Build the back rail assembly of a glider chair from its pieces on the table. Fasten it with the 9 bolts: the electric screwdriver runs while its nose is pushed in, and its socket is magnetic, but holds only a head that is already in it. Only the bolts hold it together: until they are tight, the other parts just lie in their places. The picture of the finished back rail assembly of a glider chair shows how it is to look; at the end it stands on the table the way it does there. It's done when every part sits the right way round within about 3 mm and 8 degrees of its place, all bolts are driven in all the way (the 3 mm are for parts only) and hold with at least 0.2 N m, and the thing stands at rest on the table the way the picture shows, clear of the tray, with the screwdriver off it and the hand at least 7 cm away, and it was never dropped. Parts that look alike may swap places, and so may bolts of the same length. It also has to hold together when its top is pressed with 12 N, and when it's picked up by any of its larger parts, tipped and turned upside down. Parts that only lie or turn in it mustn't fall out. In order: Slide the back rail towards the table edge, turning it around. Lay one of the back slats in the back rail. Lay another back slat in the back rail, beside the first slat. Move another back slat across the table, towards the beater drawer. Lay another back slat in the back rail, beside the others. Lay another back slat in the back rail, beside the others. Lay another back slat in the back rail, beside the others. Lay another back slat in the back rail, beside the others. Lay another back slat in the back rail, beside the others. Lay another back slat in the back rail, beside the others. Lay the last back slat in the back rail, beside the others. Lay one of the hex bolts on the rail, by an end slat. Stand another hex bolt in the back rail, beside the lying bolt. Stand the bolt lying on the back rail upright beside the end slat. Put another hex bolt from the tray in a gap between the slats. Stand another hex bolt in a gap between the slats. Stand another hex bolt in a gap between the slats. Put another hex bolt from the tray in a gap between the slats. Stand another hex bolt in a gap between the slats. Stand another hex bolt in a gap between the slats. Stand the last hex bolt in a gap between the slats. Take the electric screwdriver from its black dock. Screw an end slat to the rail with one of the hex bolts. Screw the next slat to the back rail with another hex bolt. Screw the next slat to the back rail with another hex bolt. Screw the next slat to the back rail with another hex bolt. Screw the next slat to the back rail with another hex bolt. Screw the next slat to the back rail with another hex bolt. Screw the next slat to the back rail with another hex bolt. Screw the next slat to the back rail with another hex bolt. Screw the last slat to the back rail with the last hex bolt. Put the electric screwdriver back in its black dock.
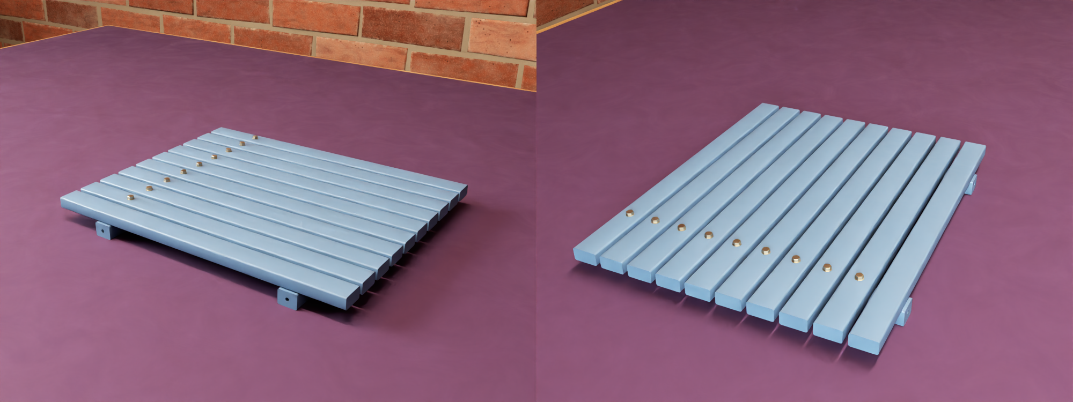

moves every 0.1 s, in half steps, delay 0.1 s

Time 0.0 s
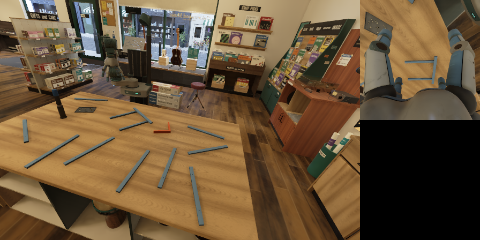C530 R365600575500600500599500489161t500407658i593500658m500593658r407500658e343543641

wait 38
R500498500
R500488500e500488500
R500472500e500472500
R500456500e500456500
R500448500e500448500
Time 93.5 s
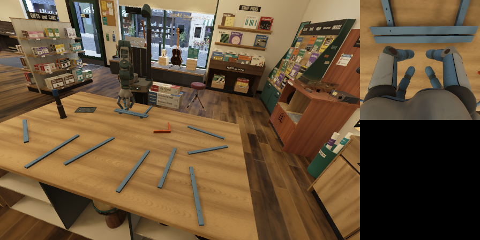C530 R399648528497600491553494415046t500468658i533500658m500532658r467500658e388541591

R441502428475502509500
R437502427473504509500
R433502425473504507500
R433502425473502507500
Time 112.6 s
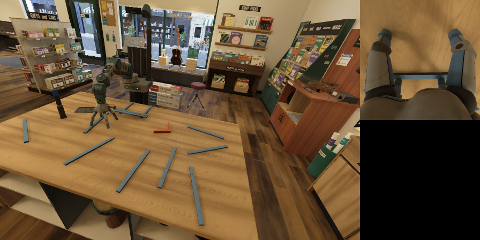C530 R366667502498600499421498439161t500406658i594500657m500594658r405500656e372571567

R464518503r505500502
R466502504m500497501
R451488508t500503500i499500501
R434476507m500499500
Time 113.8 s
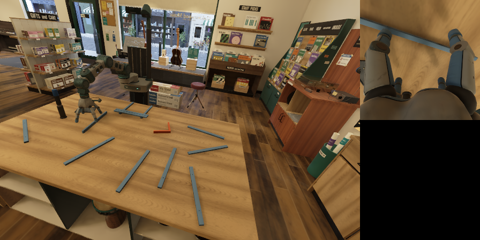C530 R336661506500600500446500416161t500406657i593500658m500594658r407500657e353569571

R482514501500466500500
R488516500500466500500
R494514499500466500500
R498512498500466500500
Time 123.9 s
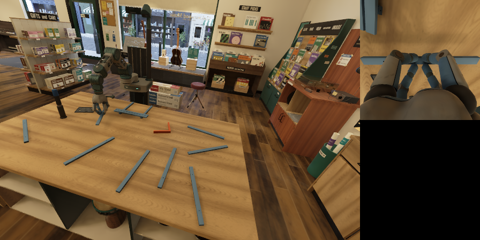C530 R363655518499600500452499412021t500481657i520500657m500520657r479500658e370551579

R584496563502446502500
R586496565504444501500
R584498563505444503500
R581500562504446501500
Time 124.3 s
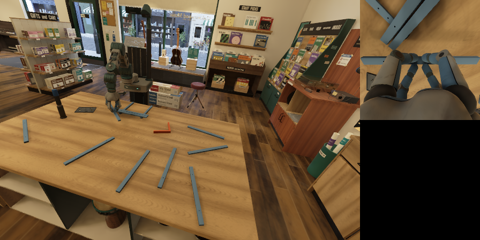C530 R381654531497600500492500400021t500481657i520500657m500520657r479500658e380543587

R581498562504446501500
R584498563504446501500
R585498563504446501500
R580502558504450501500
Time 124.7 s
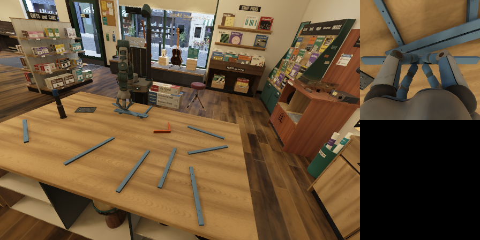C530 R399654545495600501532503405021t500481657i520500657m500520657r479500658e389539595

R564510549504460501500
R548518536502472500500
R524522520502484500500
R509522506
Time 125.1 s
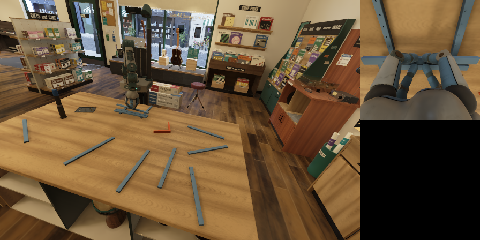C530 R410657552495600501552504415021t500481657i520500657m500520657r479500658e395538597

R502518502500498500500
R500510500
hold
hold
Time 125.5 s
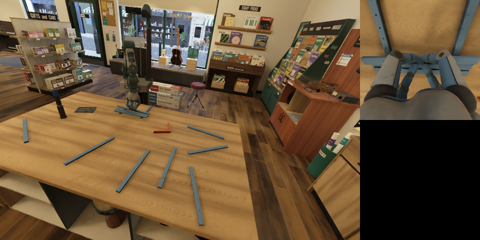C530 R410660553494600501554504416021t500481657i520500657m500520657r479500658e396540595

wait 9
R500502502
R498504502
R498506502
R498506502
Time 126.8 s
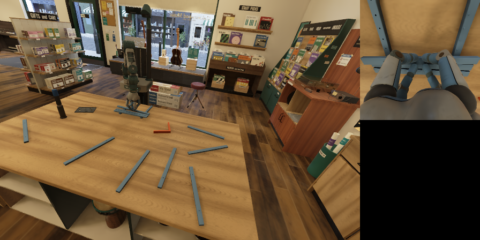C530 R410661553494600501553504416021t500481657i520500657m500520657r479500658e396540595

R498504502
R498504502
hold
hold
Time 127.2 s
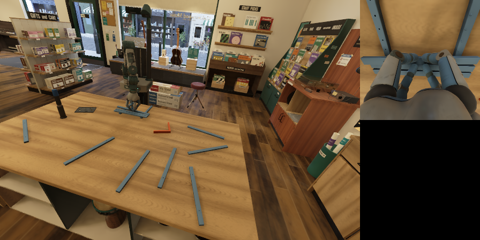C530 R410662553494600501553504416021t500481657i520500657m500520657r479500658e397540594

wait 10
R500500500
hold
R500498498
R502498498
hold
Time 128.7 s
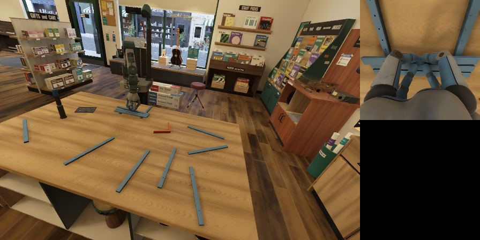C530 R410662553495600501553504416021t500481657i520500657m500520657r479500658e397540594

R500500500
R498502500
hold
hold
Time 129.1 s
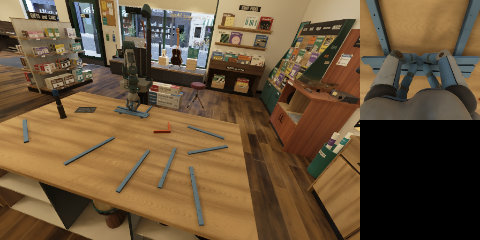C530 R410662553495600501554504416021t500481657i520500657m500520657r479500658e397540594

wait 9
Rt500519490i475500485m500474485r527500484
Rt500516491i478500487m500477487r524500486
Rt500515492i480500489m500479488r522500488
Rt500509496i487500494m500486494r514500494
Rt500502499i496500499m500495499r505500498
Rt500499500i500500501m500499500r501500500
Rt500499500
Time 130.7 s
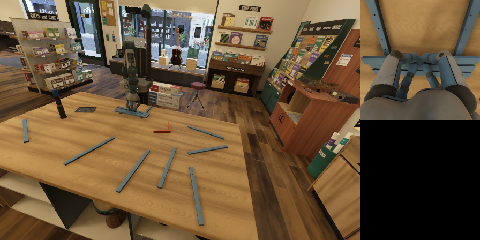C530 R410662553495600501554504416021t500480657i520500658m500521658r479500658e397540594

Rt500501500r502500500
Rt500499500i501500500m500501500r499500500
Rm500501500
Rt500497500i503500500m500502500r497500500
Rm500502500
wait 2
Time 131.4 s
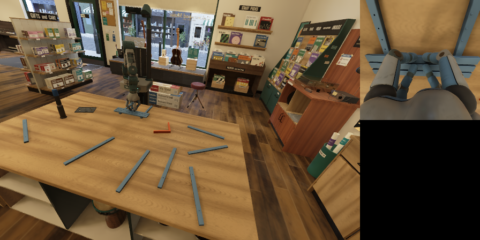C530 R410662553494600501553504416027t500477657i523500658m500523658r477500658e397541594

Rt500497500i503500500m500503500r497500500
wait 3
Rt500493500i507500500m500508500r492500500
hold
hold
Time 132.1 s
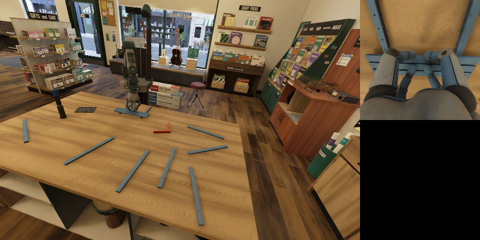C530 R410662553494600501553504416042t500470657i530500658m500530658r470500658e397541594

hold
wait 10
R500498498
R502494498
R499486496
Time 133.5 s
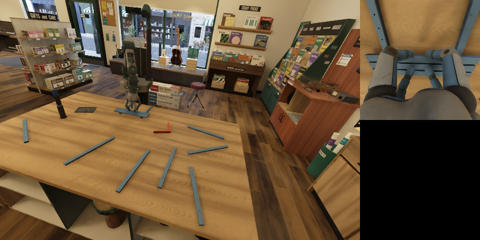C530 R410661553494600501553504416046t500468657i532500658m500533658r467500658e397540594

R496472489500500498500
R494460479499500496500
R492452467499500494500
R490450461499500494500
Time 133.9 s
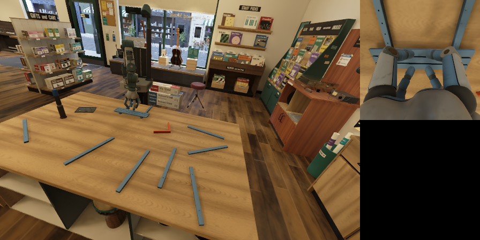C530 R409654549497600501554502416046t500468657i532500658m500533658r467500658e393538597

R492460467499500494500
R495474476
R498488488500500498500
hold
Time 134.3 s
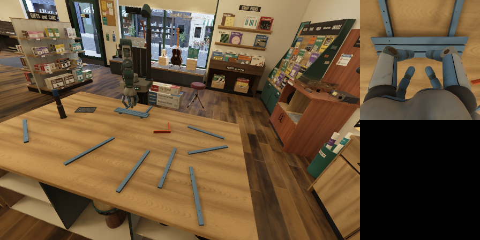C530 R408648543500600500554500416046t500468657i532500658m500533658r467500658e390538597

hold
hold
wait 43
E504500
E520500
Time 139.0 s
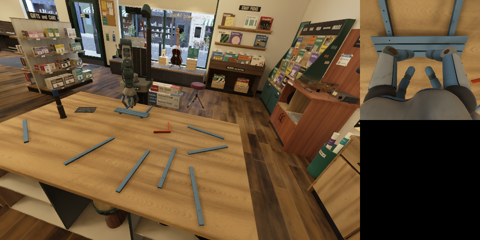C530 R408648543500600500554500416046t500468657i532500658m500533658r467500658e390538597

E546500
E576500
E604500
E628500
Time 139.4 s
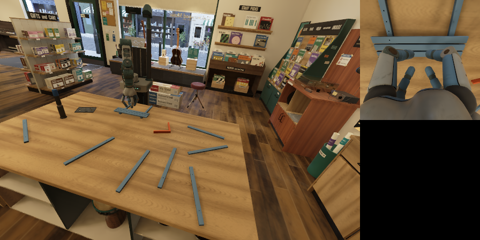C530 R408648543500600500554500416046t500468657i532500658m500533658r467500658e390538597

E647500
E659500
E663500
E660500
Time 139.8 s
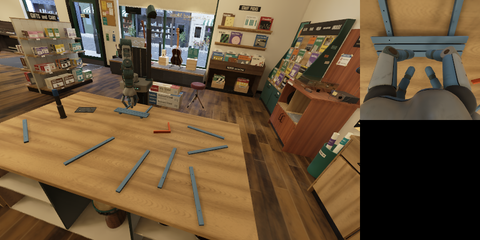C530 R408648543500600500554500416046t500468657i532500658m500533658r467500658e390538597

E650500
E633500
E610500
E581500
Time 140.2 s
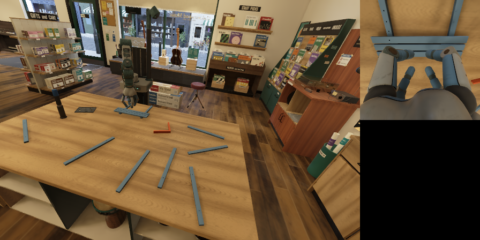C530 R408648543500600500554500416046t500468657i532500658m500533658r467500658e390538597

E549500
hold
hold
hold
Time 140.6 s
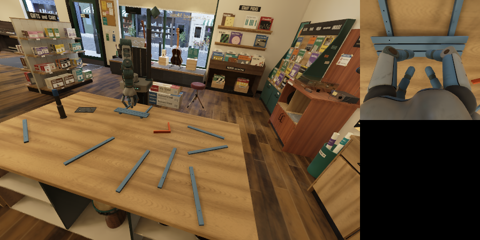C530 R408648543500600500554500416046t500468657i532500658m500533658r467500658e390538597

hold
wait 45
R490500504500502500500
R476498512500506500500
R452498523500512500500
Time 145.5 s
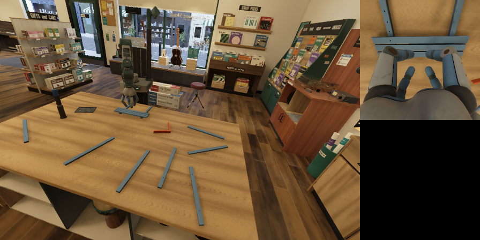C530 R406648544500600500553500415046t500468657i532500658m500533658r467500658e390537597

R429498533500518500500
R413496542500520500500
R409494544500522500500
R411494548500524500500
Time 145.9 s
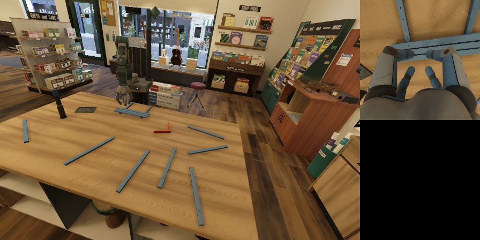C530 R388647553500600499539499408046t500468657i532500658m500533658r467500658e379533605

R411496550502524500500
R411494556502524500500
R411492558502524500500
R413494560500524502500
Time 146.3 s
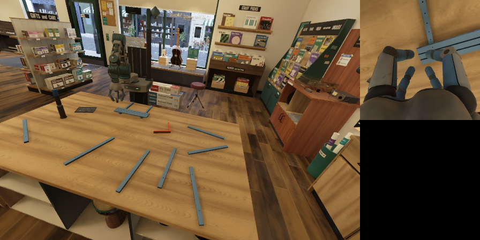C530 R372646563500600500524499403046t500468657i532500658m500533658r467500658e372530613

R417496560500524502500
R433496549502520500500
R455498535502514500500
R466500525502510500500
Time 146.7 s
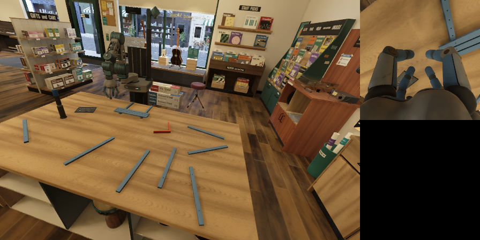C530 R356645574500600499509499400046t500468657i532500658m500533658r467500658e365529624

R470500523502510502500
R468498521500510502500e466500523
R463498529500512500500e437500535
R447498547500516500500e419500551
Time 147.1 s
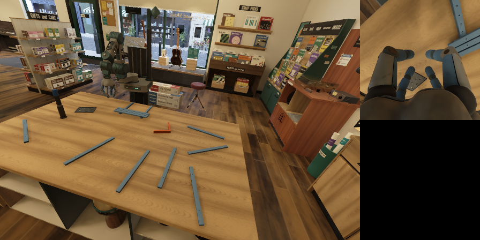C530 R348644580500600500500500400046t500468657i532500658m500533658r467500658e357529631

R441496553500518500500e429500557
R455496543500514498500e453500545
R472498525500510498500
hold
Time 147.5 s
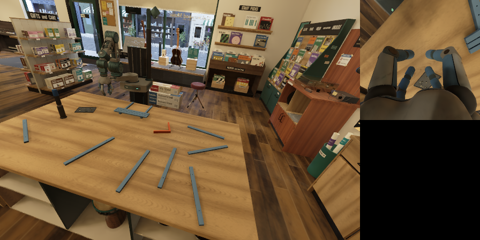C530 R338644589500600500489500401046t500468657i532500658m500533658r467500658e346529640

R496500502
hold
hold
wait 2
E493500
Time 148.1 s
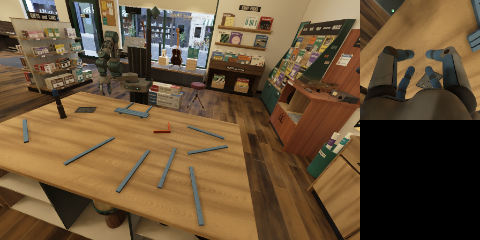C530 R338644589500600500488500401046t500468657i532500658m500533658r467500658e346529640

E477500
E455500
E431500
E407500
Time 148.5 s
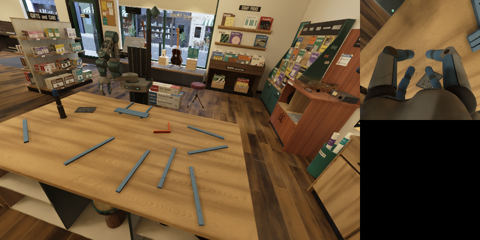C530 R338644589500600500488500401046t500468657i532500658m500533658r467500658e346529640

E385500
E366500
E350500
E337500
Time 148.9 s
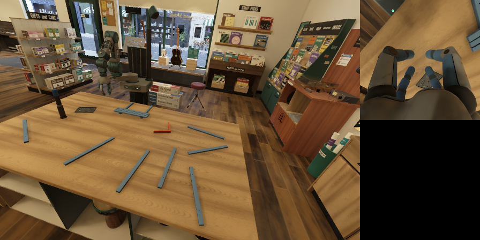C530 R338644589500600500488500401046t500468657i532500658m500533658r467500658e346529640

E328500
E324500
E323500
E327500
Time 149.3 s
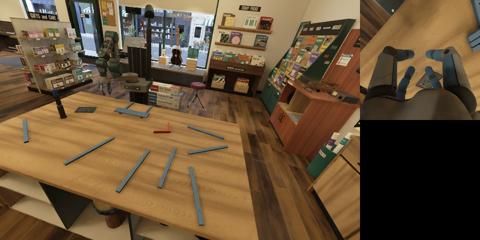C530 R338644589500600500488500401046t500468657i532500658m500533658r467500658e346529640

E334500
E345500
E360500
E379500
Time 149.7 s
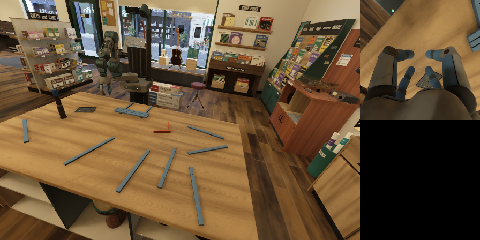C530 R338644589500600500488500401046t500468657i532500658m500533658r467500658e346529640

E400500
E423500
E449500
hold
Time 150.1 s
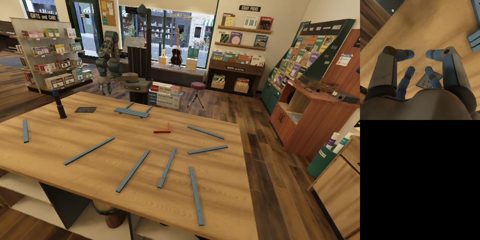C530 R338644589500600500488500401046t500468657i532500658m500533658r467500658e346529640

hold
hold
hold
hold
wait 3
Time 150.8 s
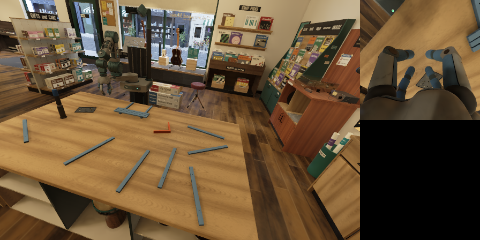C530 R338644589500600500488500401046t500468657i532500658m500533658r467500658e346529640

hold
B493500500
B481500500
B473500500
B476500500
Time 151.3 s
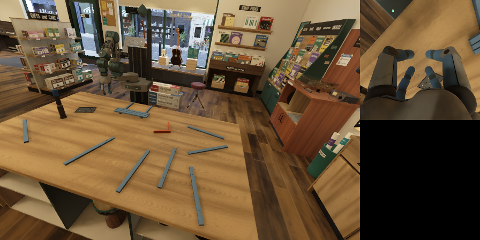C530 R338644596500600500488500401046t500468657i532500658m500533658r467500658e347529647

B488500501
R503502495 B497500504
R508502493502498501500 B499500510
R514500496500496500500 B497500518
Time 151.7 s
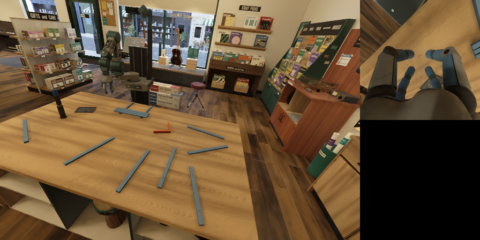C530 R341644598500600500490500400046t500468657i532500658m500533658r467500658e348529650

R519500495500494500500 B496500526
R521500492500494500500 B494500532
R522500490500494500500 B493500539
R522498495500494500500 B492500545
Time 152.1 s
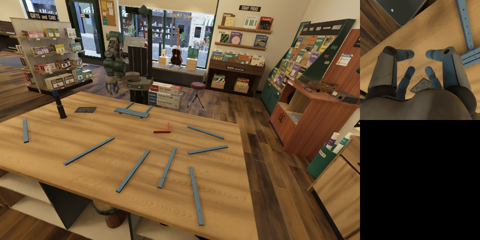C530 R352644597500600500502500400046t500468657i532500658m500533658r467500658e352529649

R522500496500494500500 B491500551
R521500496500494500500 B490499556
R520500498500494500500 B489499562
R520500499500494500500 B488499566
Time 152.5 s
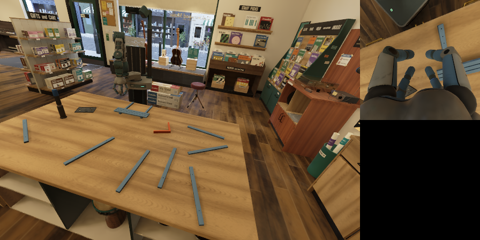C530 R377644598500600500525500403046t500468657i532500658m500533658r467500658e364529648

R517500500 B487499569
R514500501500496500500 B487499573
R511498501 B486499577
R511500502500496500500 B486499579
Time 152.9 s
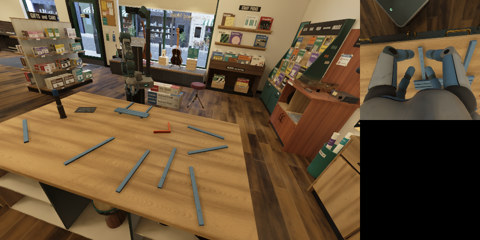C530 R398644605500600500546500411046t500468657i532500658m500533658r467500658e373529650

R509500504 B485499581
R508500502 B485499582
R505498502499498498500 B485499582
R503500501 B485499582
